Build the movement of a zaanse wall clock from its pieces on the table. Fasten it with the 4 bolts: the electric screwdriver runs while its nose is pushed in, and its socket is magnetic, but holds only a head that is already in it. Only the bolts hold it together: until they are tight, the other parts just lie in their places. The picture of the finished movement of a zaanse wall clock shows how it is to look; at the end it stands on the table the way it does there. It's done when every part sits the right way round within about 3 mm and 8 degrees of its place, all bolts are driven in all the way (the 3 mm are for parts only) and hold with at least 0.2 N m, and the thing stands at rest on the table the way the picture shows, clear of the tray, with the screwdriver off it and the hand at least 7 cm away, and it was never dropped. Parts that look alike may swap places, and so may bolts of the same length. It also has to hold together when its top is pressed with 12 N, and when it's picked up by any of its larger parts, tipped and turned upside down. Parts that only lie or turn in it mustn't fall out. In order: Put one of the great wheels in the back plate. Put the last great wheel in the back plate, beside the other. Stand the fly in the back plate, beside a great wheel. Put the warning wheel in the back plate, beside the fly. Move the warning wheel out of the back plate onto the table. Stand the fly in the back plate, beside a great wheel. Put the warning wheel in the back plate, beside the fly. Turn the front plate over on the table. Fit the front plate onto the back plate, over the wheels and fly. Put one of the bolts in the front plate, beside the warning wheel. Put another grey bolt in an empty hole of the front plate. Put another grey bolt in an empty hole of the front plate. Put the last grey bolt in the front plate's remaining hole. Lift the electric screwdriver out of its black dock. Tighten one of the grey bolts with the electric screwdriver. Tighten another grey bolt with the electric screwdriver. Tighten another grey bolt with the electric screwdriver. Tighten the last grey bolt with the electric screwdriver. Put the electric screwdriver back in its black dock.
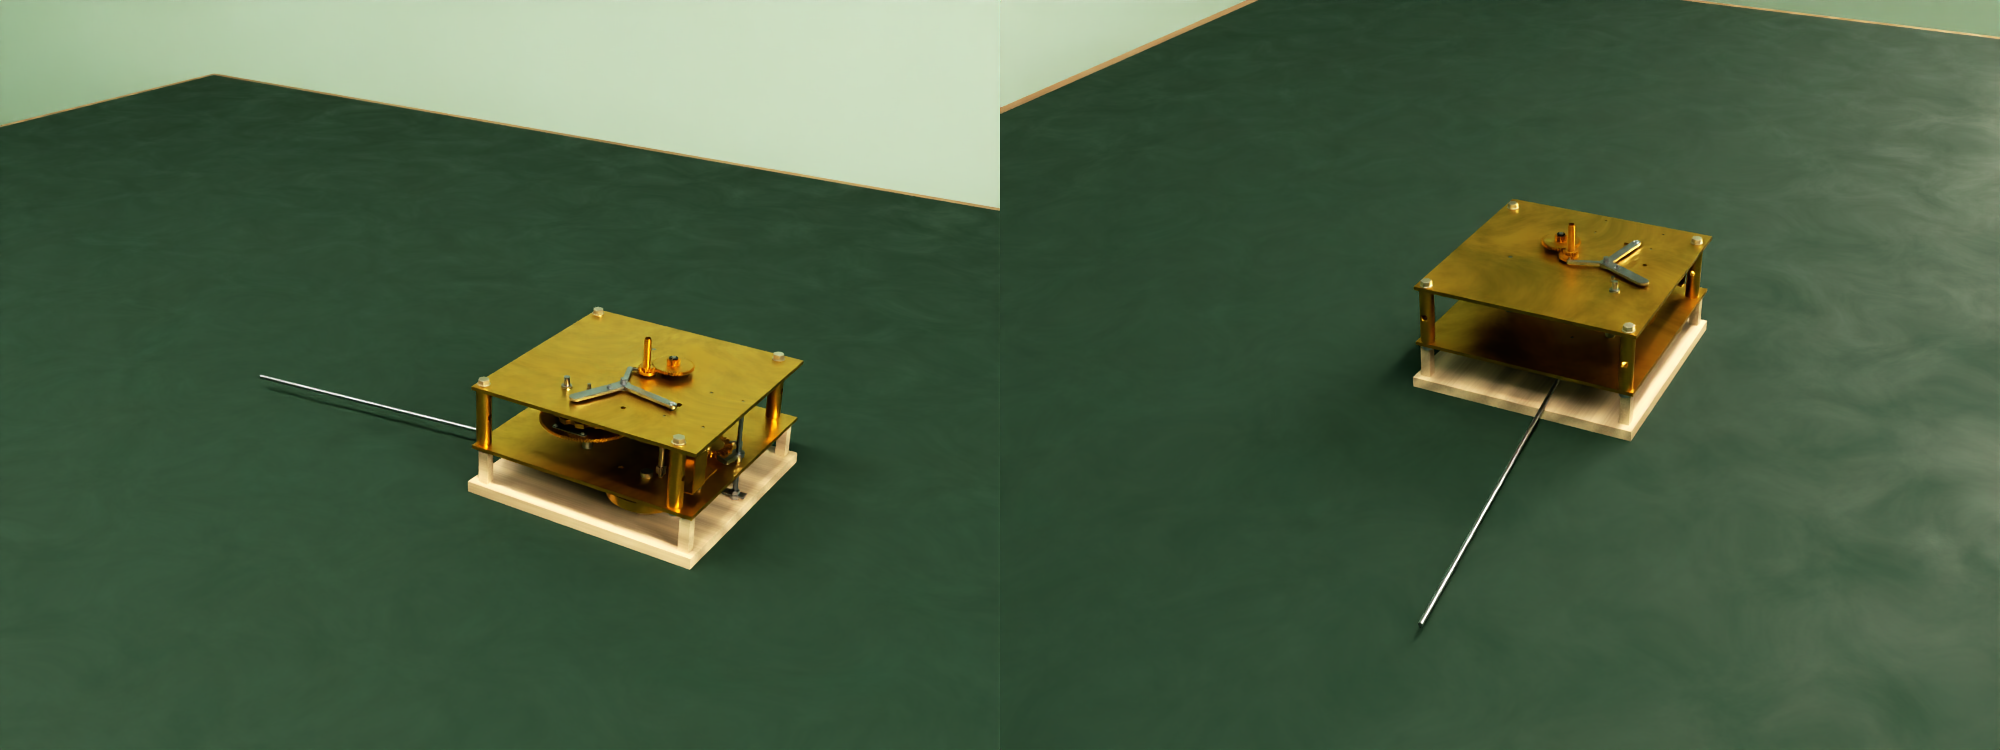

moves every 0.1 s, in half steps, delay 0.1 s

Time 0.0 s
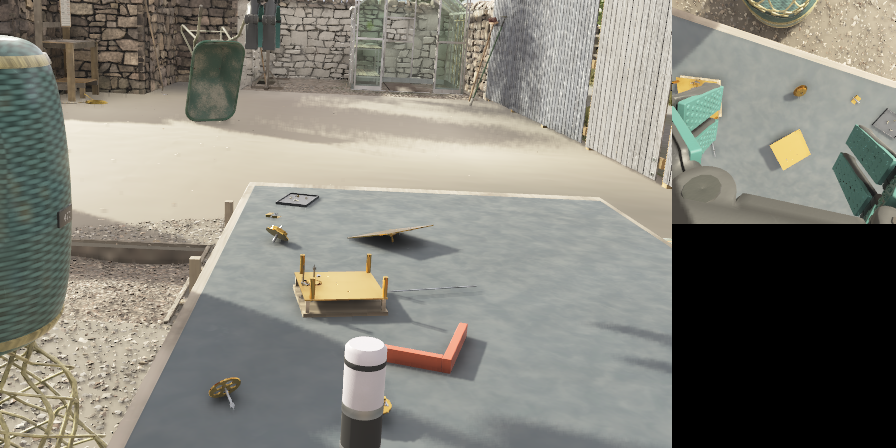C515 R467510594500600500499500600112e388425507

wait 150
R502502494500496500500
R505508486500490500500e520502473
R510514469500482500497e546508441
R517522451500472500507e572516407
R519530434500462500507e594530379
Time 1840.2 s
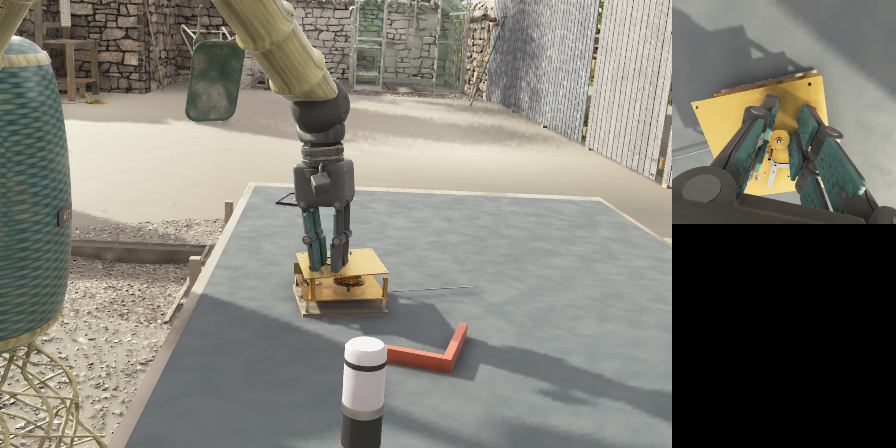C515 R501584524509600496406510532021e436453452

hold
hold
hold
R500504500
hold
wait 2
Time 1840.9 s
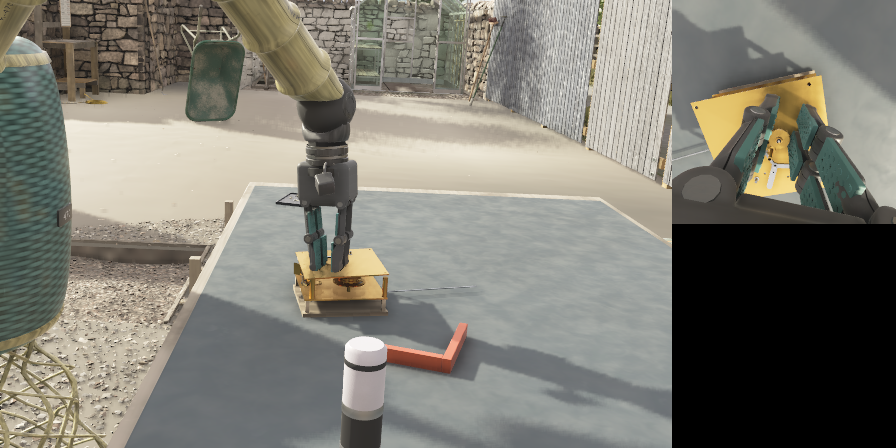C515 R501584524506600495406507532021e437454453

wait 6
R500502500498500498500
R498500502496500494500
R498500500495500490500
R498498500497500488500
R498498500499500488500
R498500500499498490500
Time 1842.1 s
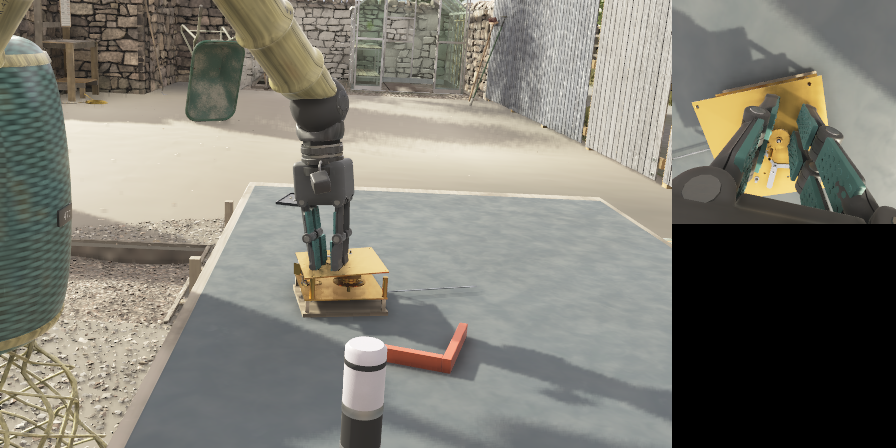C515 R501584524511599494406513532021e434451455

R498500500499498492500
hold
hold
hold
hold
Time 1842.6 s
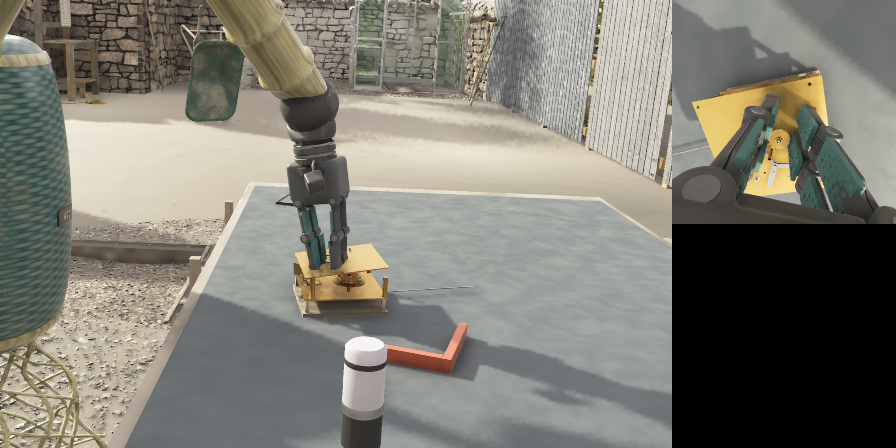C515 R500584524516599495407517531021e432449456

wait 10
R500502500502500498500
R500500500506500496500
hold
hold
R502498502500498498500
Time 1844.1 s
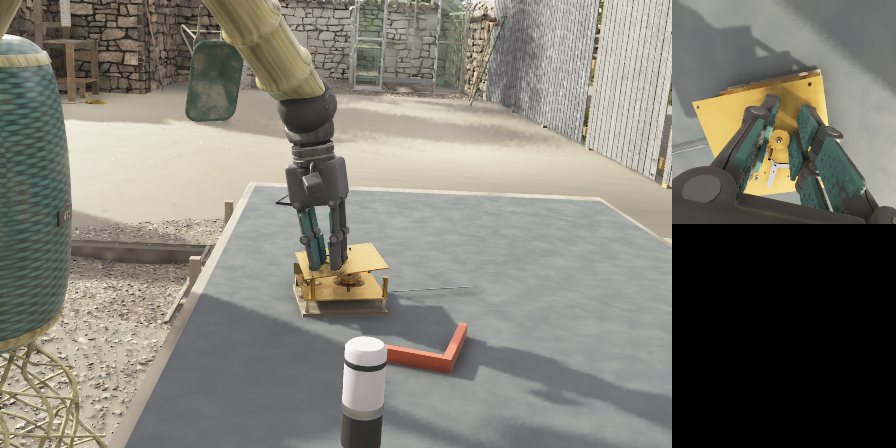C515 R500584524518598498407517532021e431450454

R502498502500494498500
hold
hold
R500500500498500498500
R500502500494500498500
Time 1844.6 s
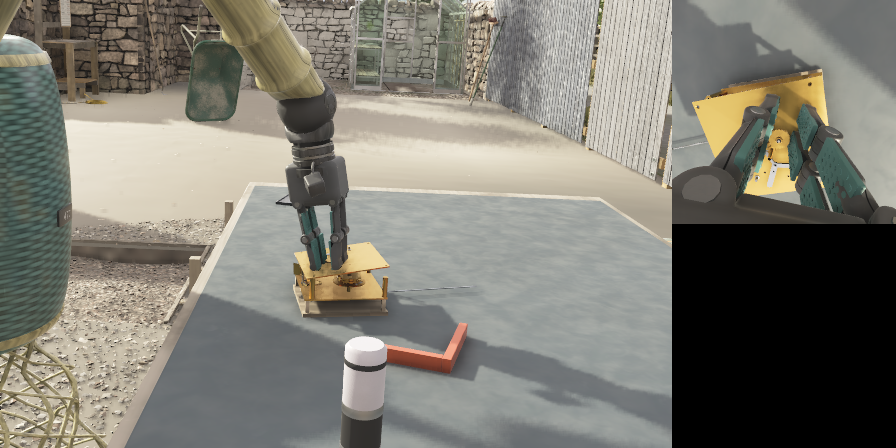C515 R501584524518598498406518529021e431450454

R500502502494500498500
hold
hold
hold
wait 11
R500502498502500496500
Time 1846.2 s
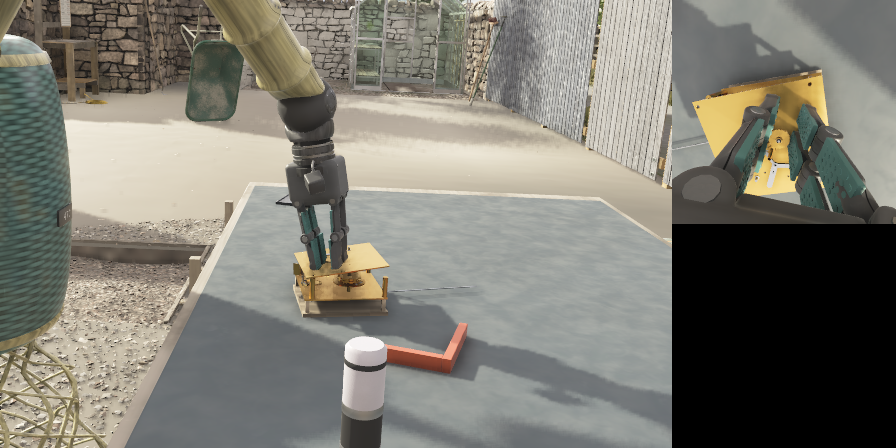C515 R500584524518598496406518529021e431449456

R500502498504500496500
hold
hold
hold
R500500500500500498500
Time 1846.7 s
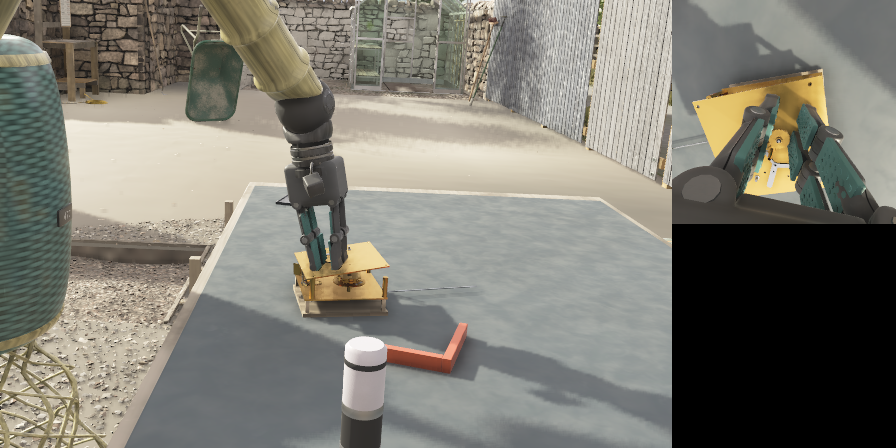C515 R500584524519598499406518529021e431449454

hold
hold
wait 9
R500500500502498498500
hold
R500500500500500500500
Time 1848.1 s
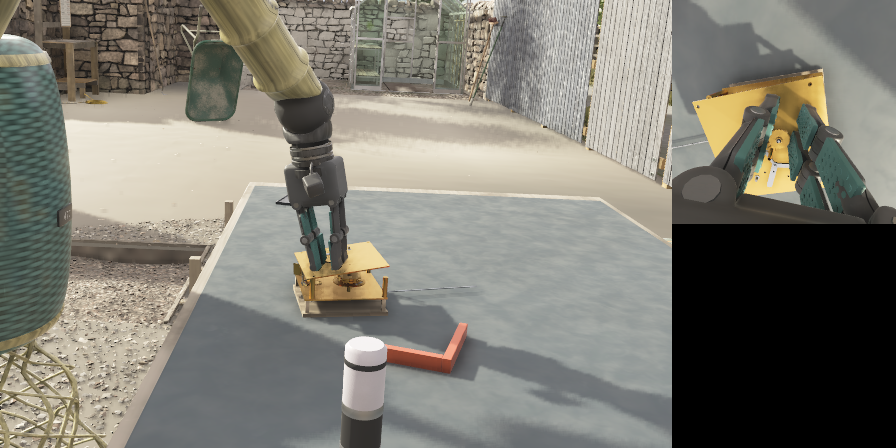C515 R500584524519598500406519529021e431449453

hold
hold
hold
hold
hold
hold
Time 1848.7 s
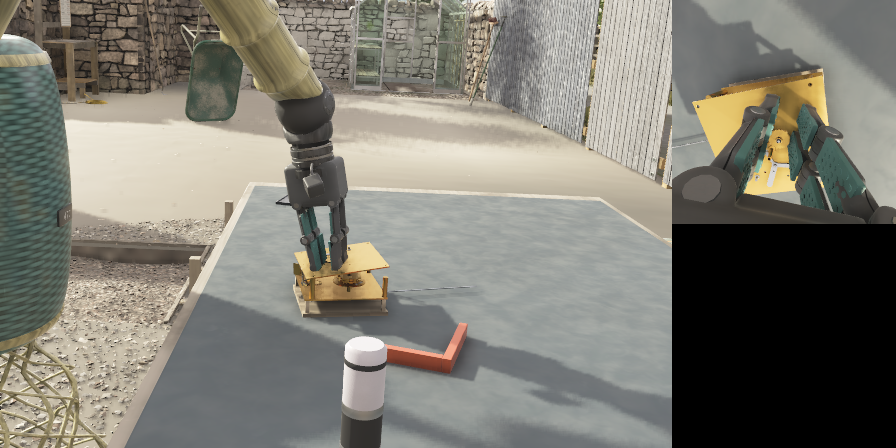C515 R500584524519598500406518529021e431450453

hold
hold
hold
hold
hold
hold
R500500500500500498500
R500500500502500498500
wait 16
R500502500498498498500
hold
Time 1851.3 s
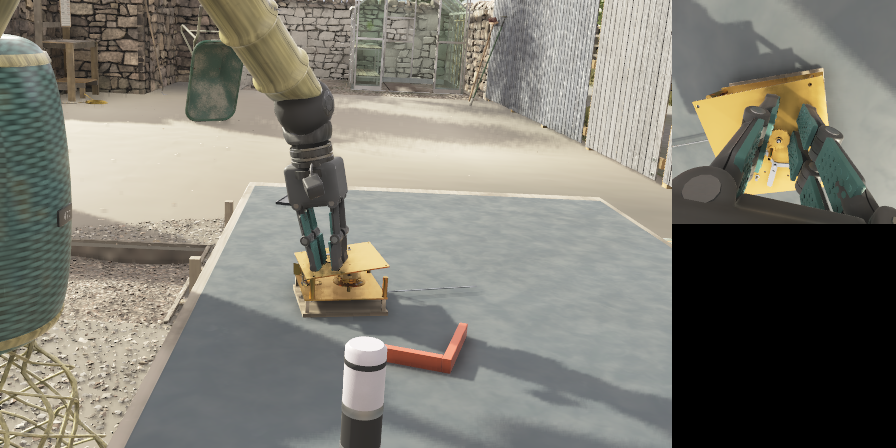C515 R500584524519598501406518529021e431450453

R500502500498500498500
Re500500506
hold
hold
hold
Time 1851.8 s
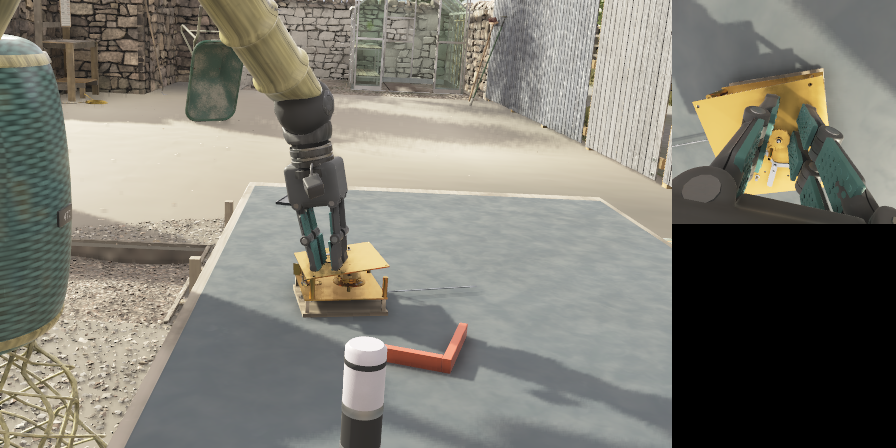C515 R500584524519598500406518529021e431450452

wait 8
R500500500502500498500
R500498500506500500500
hold
hold
hold
hold
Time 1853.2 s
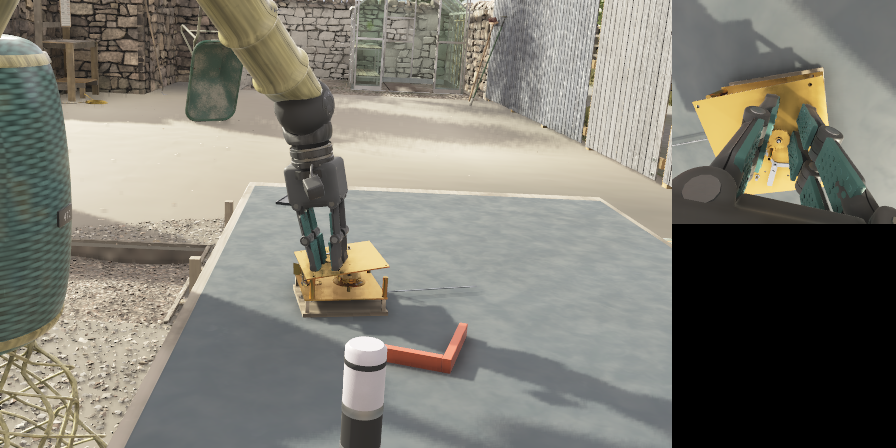C515 R500584524519598502406518529021e431451450

R500498500502502500500
hold
R500500500498500498500
R500502502494500496500
R500502502494500498500
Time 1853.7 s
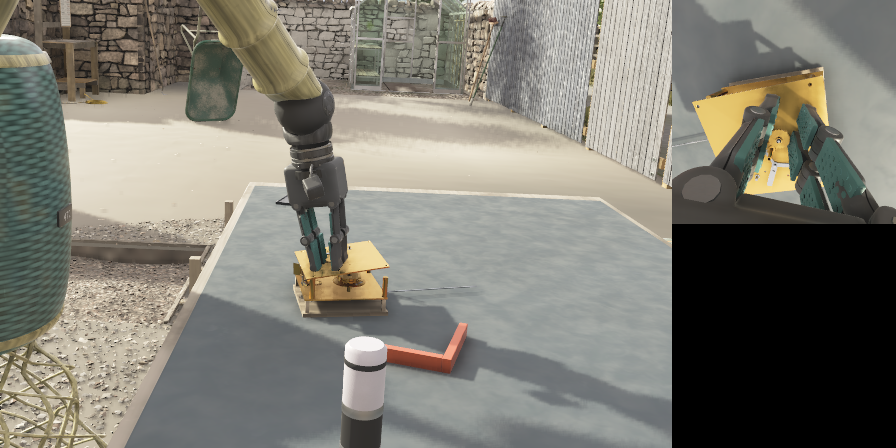C515 R500584524519598502406518530021e431451451

R500502500
hold
hold
hold
hold
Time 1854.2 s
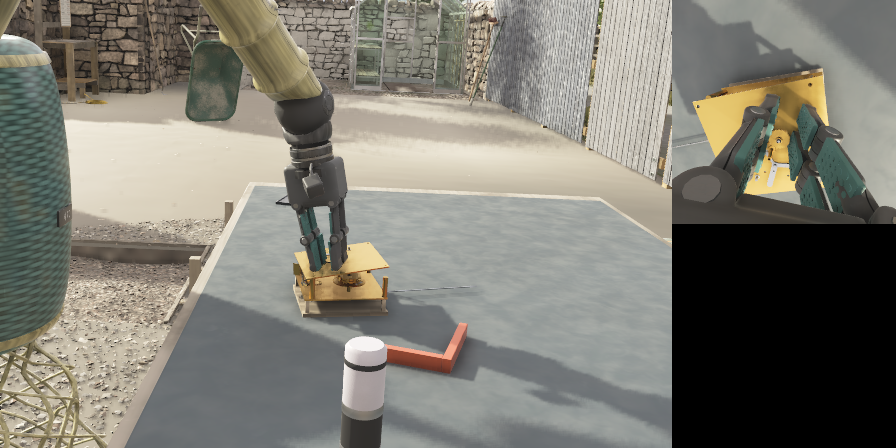C515 R500584524519598500406518529021e431450453

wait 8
R500502500500500498500
R500500500504500498500
R500498500506500498500
hold
R500498500502498500500
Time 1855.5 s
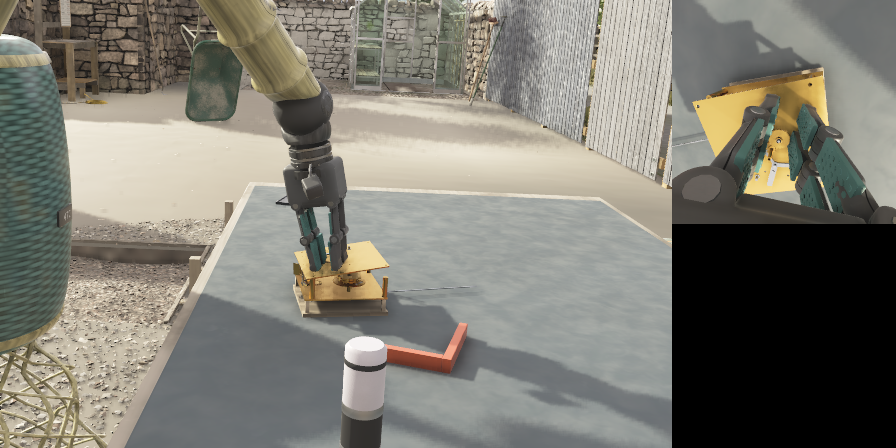C515 R500584524520598502406518530021e430450451

R500498502500496500500
R502498502502496500500
hold
R500500502500498498500
R498502504496498498500
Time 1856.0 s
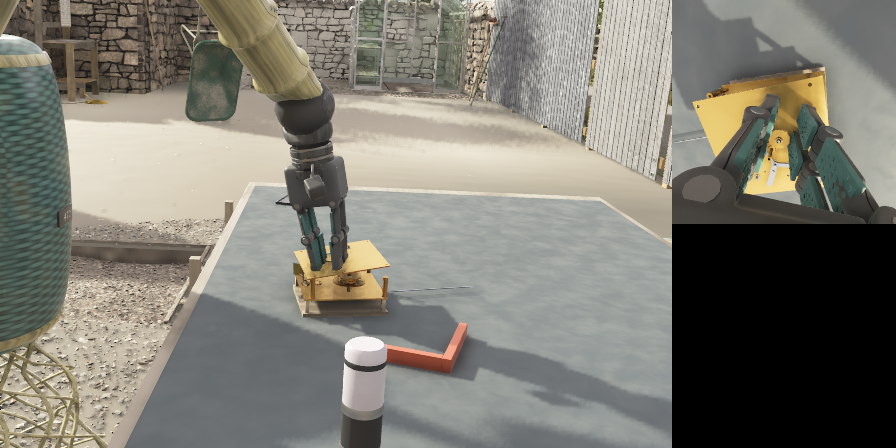C515 R501584524519598503406518528021e431451450

R498504504494500498500
hold
hold
hold
hold
hold
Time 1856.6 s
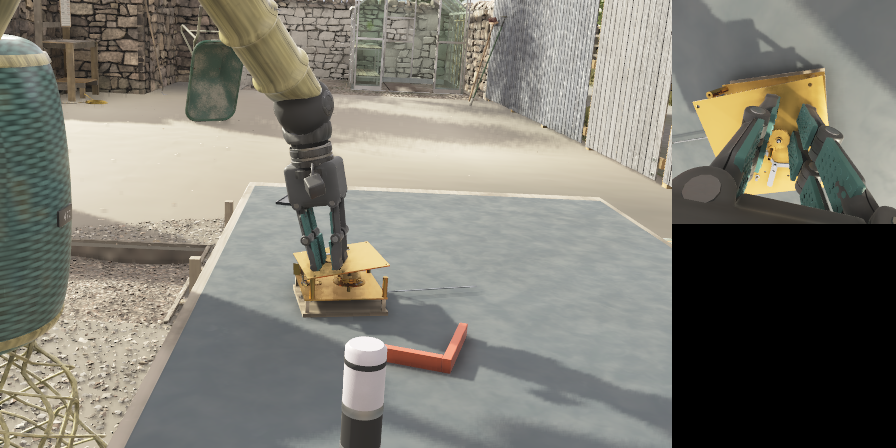C515 R501584524520598500405519527021e431450453

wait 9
R500500500502500498500
R502498498506500500500
R502498498506500500500
hold
R500498500
R500498500500502500500
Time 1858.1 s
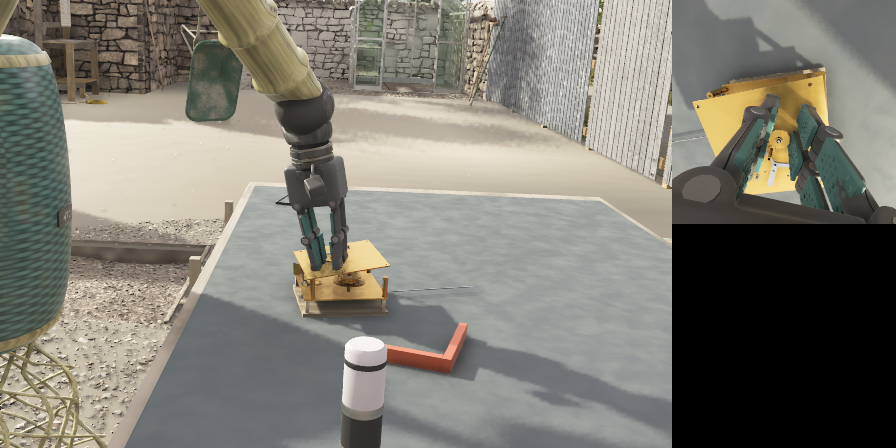C515 R501584524519598503405518527021e431451450

hold
hold
R500500500498500498500
R500502500494500496500
hold
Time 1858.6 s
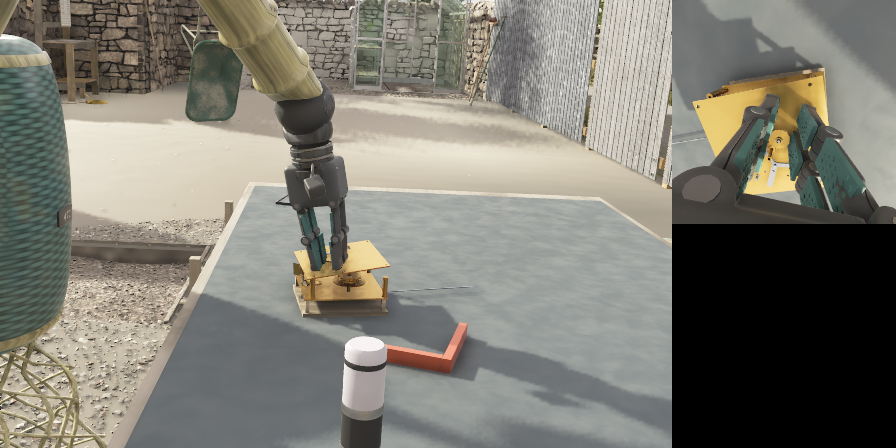C515 R501584524519598502406518528021e431451451

hold
R500502498
hold
hold
hold
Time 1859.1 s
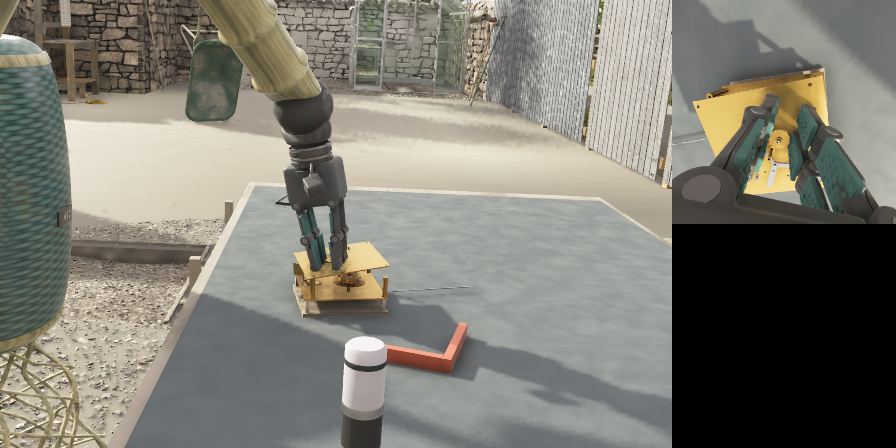C515 R501584524520598501406519528021e430450453

hold
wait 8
R502500500502500500500
R502498500506500500500
hold
hold
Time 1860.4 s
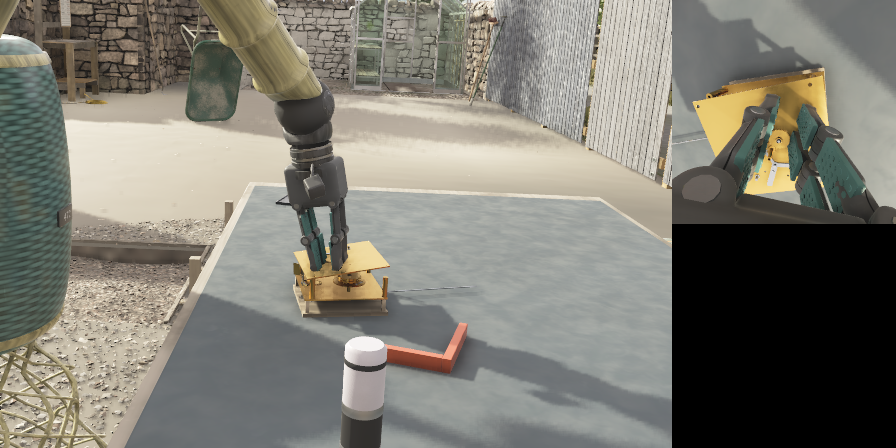C515 R501584524519598503406518528021e431451451

R500500500502502500500
R500500500502504500500e500500500
R500500500500504498500
hold
R500502502496500498500e501498512
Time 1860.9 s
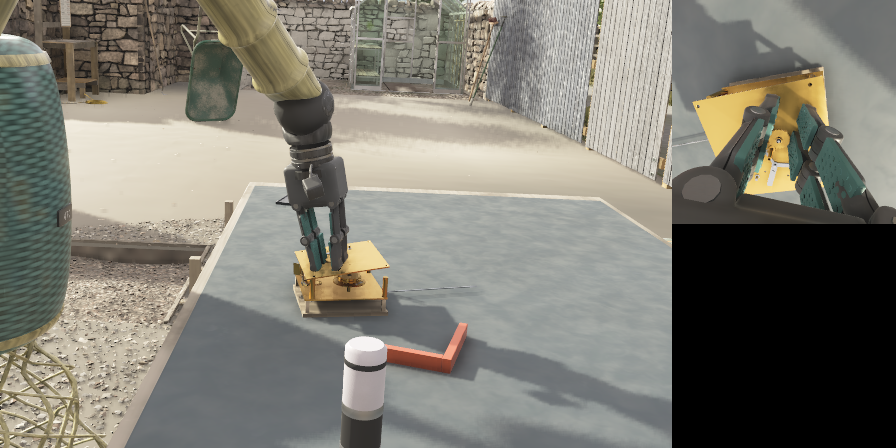C515 R500584524520598502406518530021e430450451

R500504502494500498500
hold
hold
hold
hold
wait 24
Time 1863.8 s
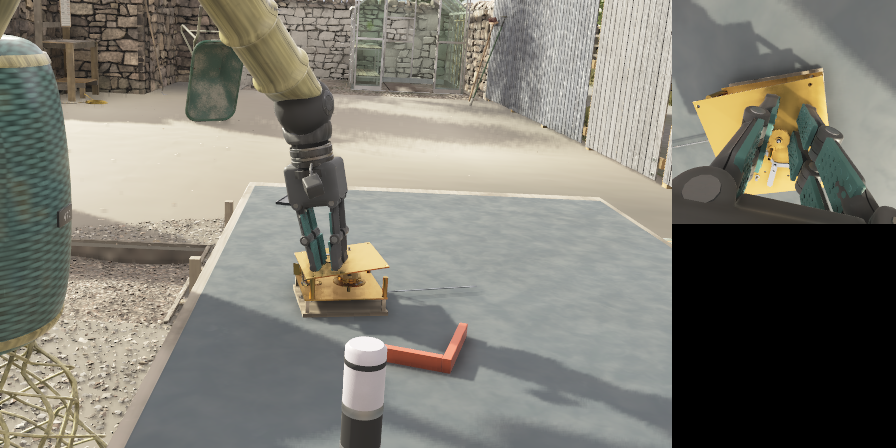C515 R500584524519598500406518530021e431450453

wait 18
R500502500
R500500500
R500496500
R500492502
R500488502
R500488500500500498500
R500490500
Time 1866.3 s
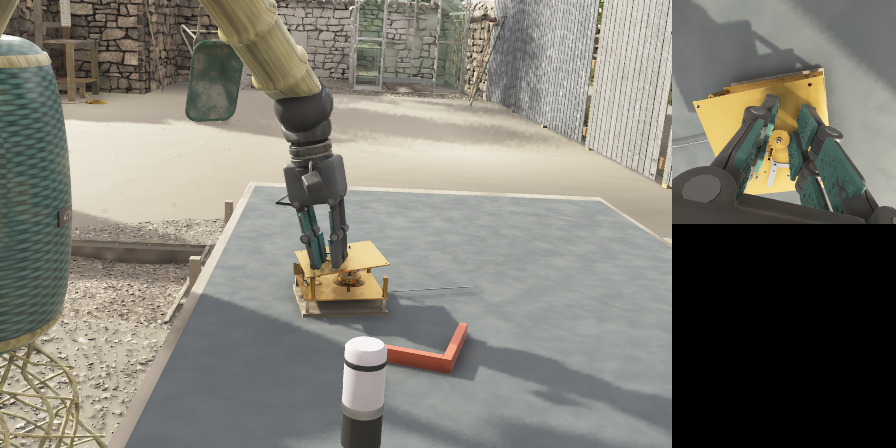C515 R501583524520598499406519530021e430449453

R498492502
hold
hold
R500498500
hold
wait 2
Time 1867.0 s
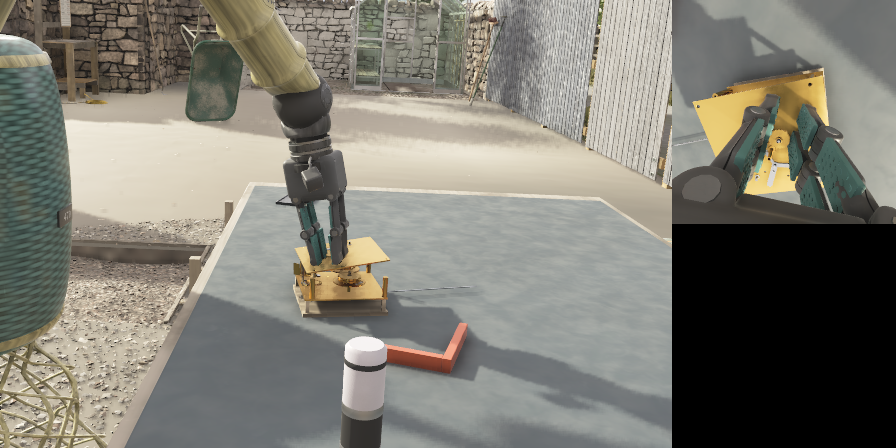C515 R500582524521598499407520530021e429449453

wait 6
R498496506
R495496516500500502500
R494494529500502504500
R493492537500502504500
R491490545498500504500e516502525
R490488551498500506500
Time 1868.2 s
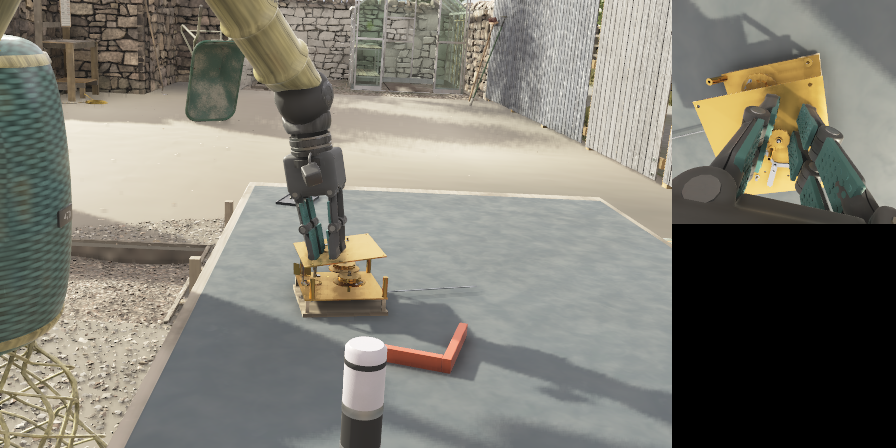C515 R499581530518598499406518530021e430448457

R490490553501502508500
R488492553500502506500
R488490553500500506500
R490488553498500506500
R491490547498500504500
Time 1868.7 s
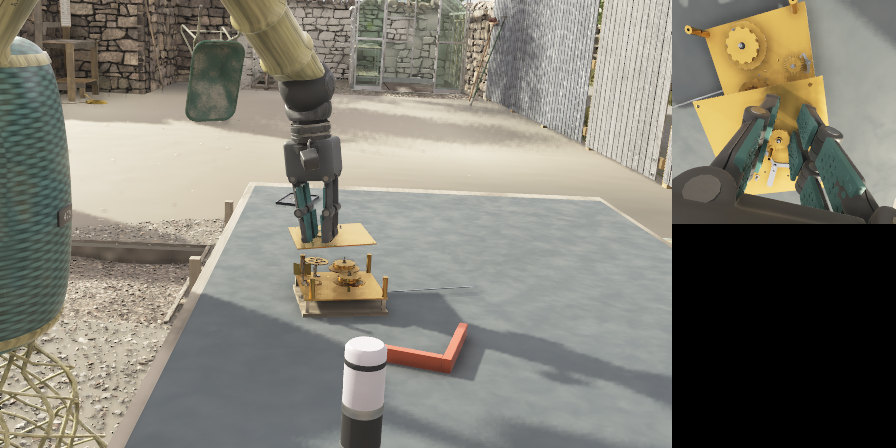C515 R496578544512599497406512531021e435449466

R491492539500500504500
R492494529
R497496516500502502500e508506505
R499496508
R500496502502500500500
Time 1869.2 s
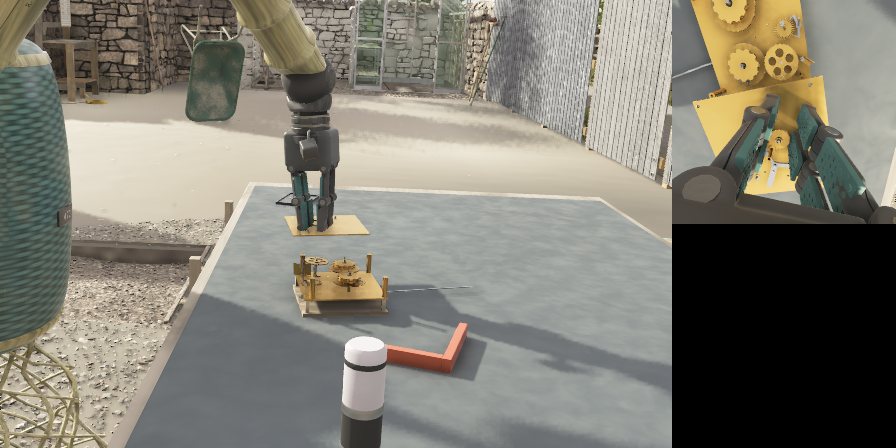C515 R494577554508600496406509532021e438449473

hold
hold
hold
hold
hold
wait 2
